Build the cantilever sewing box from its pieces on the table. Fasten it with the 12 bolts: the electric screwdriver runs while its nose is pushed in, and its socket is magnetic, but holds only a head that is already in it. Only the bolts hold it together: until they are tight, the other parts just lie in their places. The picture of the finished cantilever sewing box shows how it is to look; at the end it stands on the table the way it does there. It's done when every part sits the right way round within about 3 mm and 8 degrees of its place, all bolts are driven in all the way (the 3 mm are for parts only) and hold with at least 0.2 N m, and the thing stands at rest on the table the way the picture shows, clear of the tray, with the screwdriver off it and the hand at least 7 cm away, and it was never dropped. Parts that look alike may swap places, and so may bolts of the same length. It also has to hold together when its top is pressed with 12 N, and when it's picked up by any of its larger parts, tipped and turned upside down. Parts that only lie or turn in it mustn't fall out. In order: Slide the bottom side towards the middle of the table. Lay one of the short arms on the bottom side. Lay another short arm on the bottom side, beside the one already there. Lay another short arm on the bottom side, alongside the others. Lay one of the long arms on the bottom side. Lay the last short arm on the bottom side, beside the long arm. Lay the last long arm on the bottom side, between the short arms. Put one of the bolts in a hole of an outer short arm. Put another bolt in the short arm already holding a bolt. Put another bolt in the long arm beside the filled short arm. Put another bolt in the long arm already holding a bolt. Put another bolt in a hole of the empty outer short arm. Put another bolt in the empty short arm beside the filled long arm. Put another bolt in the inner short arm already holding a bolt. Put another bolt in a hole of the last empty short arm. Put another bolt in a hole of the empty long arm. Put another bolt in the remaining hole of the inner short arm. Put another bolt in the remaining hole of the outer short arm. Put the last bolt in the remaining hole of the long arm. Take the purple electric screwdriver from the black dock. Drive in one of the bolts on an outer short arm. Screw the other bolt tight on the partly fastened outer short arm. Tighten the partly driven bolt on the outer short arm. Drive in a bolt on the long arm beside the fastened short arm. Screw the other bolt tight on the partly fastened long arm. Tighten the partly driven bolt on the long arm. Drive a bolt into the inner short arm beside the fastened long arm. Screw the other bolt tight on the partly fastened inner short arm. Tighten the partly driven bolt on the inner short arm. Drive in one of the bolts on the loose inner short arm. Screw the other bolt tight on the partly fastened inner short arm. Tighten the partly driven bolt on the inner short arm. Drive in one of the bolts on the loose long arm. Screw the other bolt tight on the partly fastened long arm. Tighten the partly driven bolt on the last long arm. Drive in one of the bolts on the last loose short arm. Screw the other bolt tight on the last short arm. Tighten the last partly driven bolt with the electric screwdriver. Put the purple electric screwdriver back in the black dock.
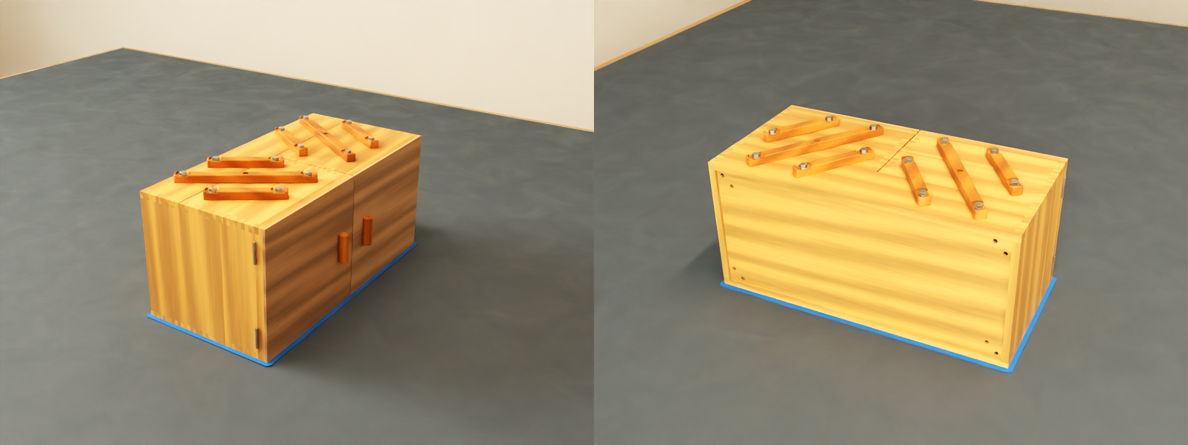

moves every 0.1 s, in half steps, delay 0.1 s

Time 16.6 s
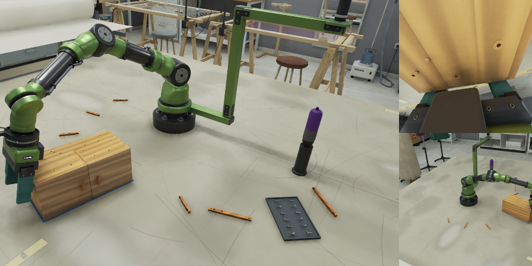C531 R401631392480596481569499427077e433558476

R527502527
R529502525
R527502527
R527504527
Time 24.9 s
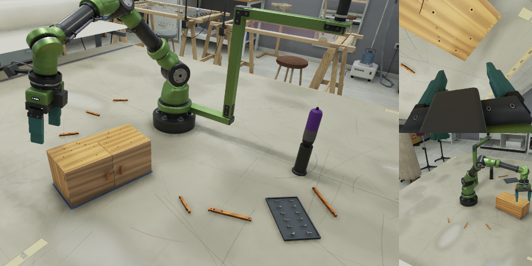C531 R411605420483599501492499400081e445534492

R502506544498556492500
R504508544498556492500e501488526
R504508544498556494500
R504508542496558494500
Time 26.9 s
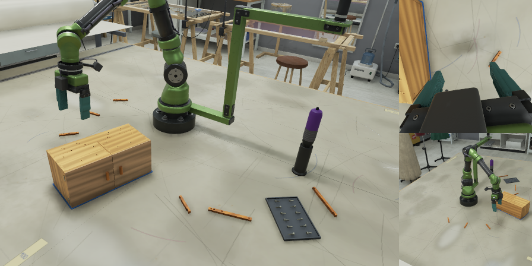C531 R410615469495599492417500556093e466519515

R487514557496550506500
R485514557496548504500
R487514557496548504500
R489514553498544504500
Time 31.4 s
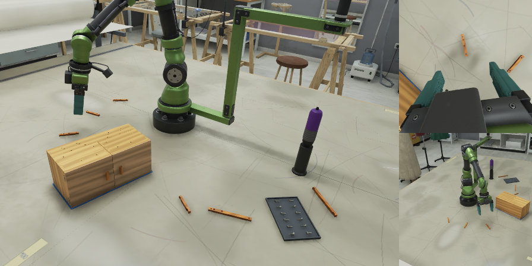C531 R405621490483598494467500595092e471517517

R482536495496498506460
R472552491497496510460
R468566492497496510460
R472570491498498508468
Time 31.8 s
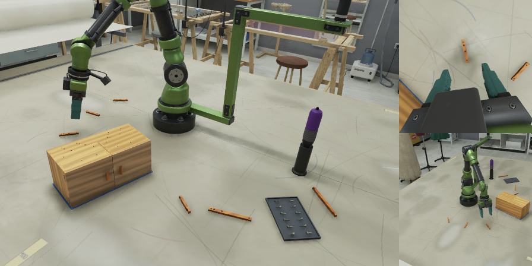C531 R401628489479598492466500594056e465519515

R482562495498498506500
R490546499
R496528500
R498510500
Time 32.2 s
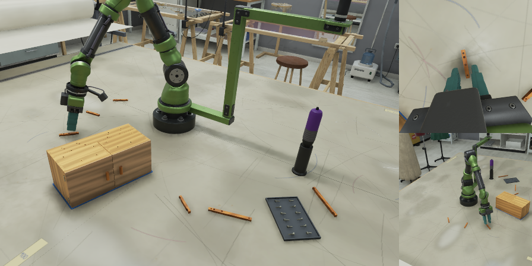C531 R396641488475597491465500594024e453523512

hold
hold
R500500500
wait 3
R500502500500500500496
R500506500
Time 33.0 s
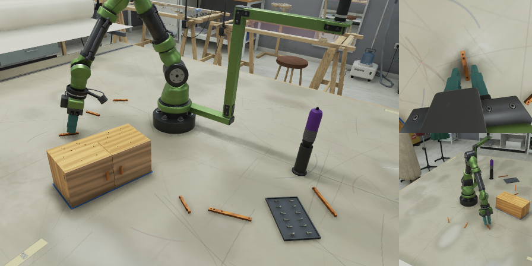C531 R396643488475596491465500594024e452524512

R500510500
R500512500
R500514500
R500512500
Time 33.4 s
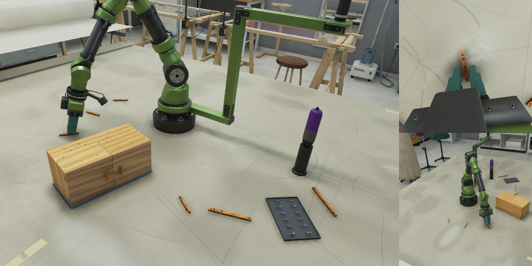C531 R396644488475596491465500594020e451525511

R502508500
R502506500500500500503
R500506500
R500504500
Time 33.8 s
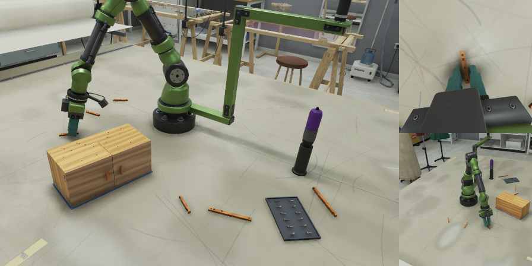C531 R396646488475596491465500594020e449526510

R500504500500500500496
hold
R500506500500500500496
hold
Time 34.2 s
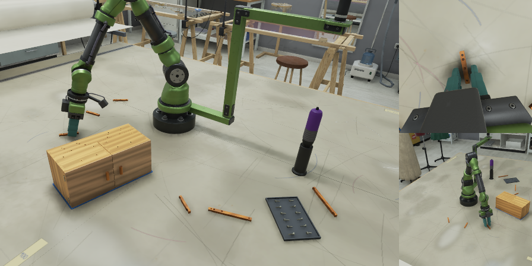C531 R396647488475596491465500594023e449526510

R500506502500500500496
hold
hold
hold
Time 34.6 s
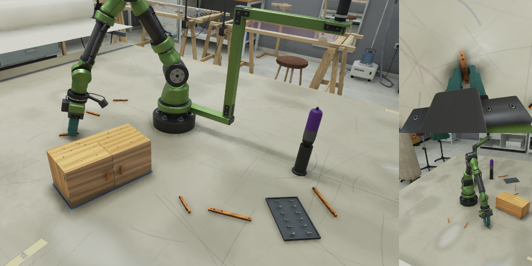C531 R396647488475596491465500594019e449526510

R500506500500500500496
hold
R500506500500500500497
hold
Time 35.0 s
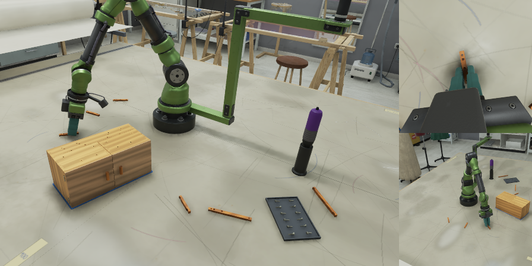C531 R396647488475596491465500594011e449526510

R500506500500500500497
hold
hold
R500506500500500500506
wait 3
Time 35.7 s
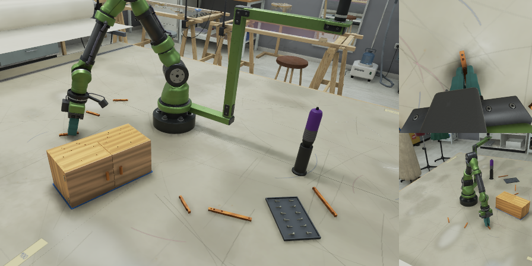C531 R396647488475596491465500593009e449526510

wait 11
R500504500
R500490500500498496500
R498476498504494492500
R490464499509484480500
R486460501516472467500
R484468501522466459500
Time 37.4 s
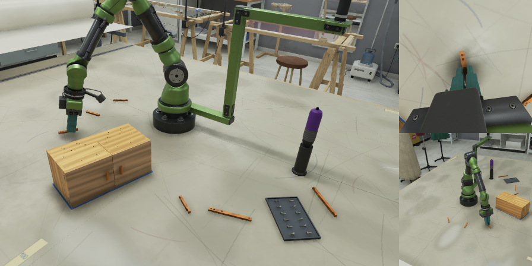C531 R396642488483598493459500591009e450525513

R484478497528464457500
R484484497532464458500
R484486499534462460500
R484488497536462462500
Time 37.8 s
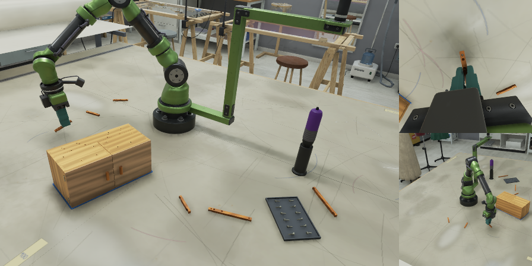C531 R392637487513598511437500577009e439533509

R486488493538464464500
R486486495542464468500
R486484497545462472500
R484484497545462476500
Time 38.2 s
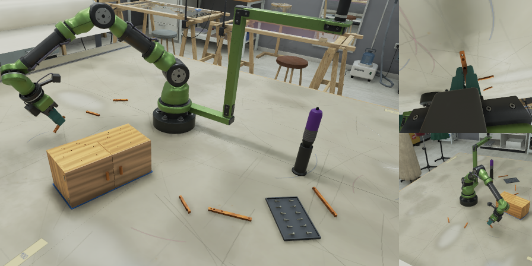C531 R389634486530585544418500557009e429547496

R484484495547462478500
R486484495549462479500
R488488493551462483500
R486498493549464487500
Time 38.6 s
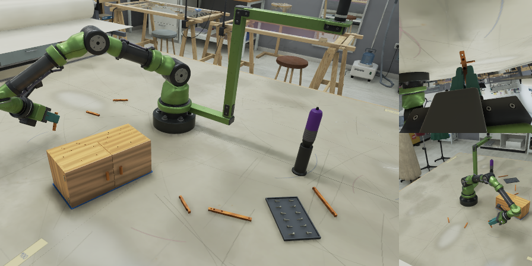C531 R385631485526559577405500532009e428561479

R486510491548466492500
R488524495534474496500
R494532496518486499500
R496522500508494500500
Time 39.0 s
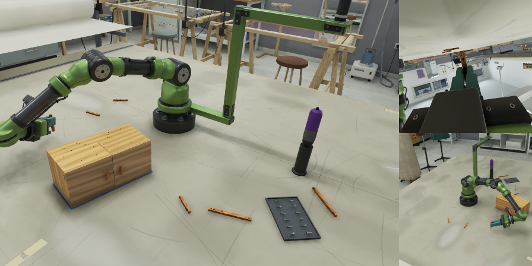C531 R382632483508530595400500508009e433575467

R498508500
hold
hold
hold
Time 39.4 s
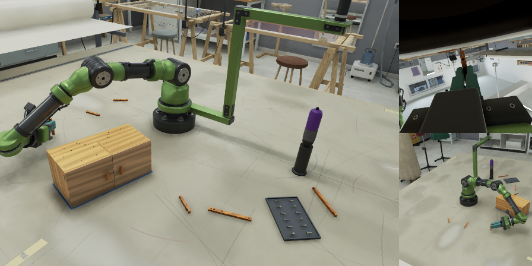C531 R382635484506526596400500506009e433579465

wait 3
R502502500
R502506500
R502506500
R500506500
R500506502
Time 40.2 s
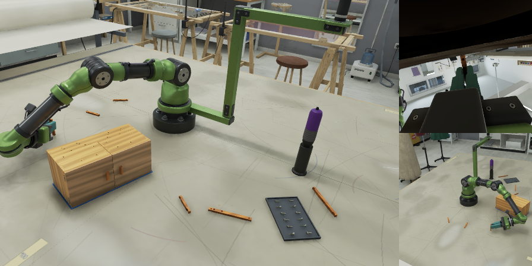C531 R382636484506526596400500506009e433579465

hold
R500504500
hold
R500504500
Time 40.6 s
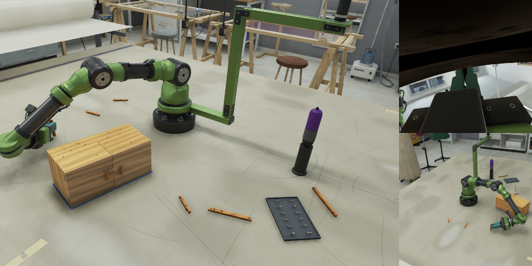C531 R382637484506526596400500506009e433579465

R502506500498500500517
hold
hold
R500504500
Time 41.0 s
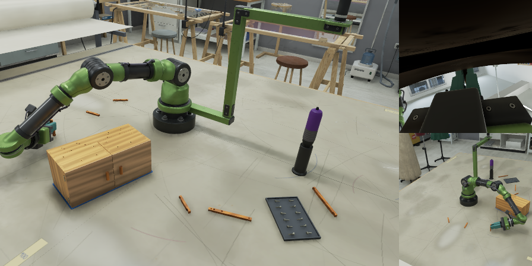C531 R382637484506526596400500506011e433579465

hold
hold
hold
hold
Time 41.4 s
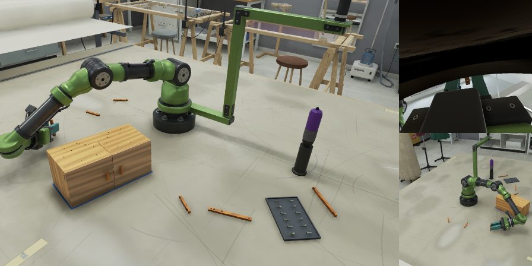C531 R382638484506527596400500506026e432580466

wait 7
R500500500498500500504
R500502500490500501500
R500502500480500501500
R500500502470500502500e484440541
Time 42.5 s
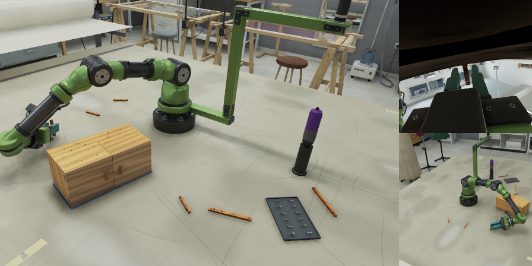C531 R382638484506531595400500506029e432578466

R500502500464500502500
R500502500460500502500
R500502498458500502504
R500502498458500502500
